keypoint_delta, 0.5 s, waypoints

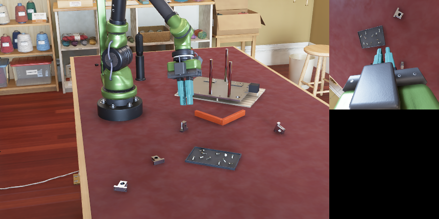R 61 467 1238, 6 91 -41, -92 21 34, 11. Camera 617, 0 37 93, 100 1 0

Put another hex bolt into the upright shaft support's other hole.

R613617412449462442446450436
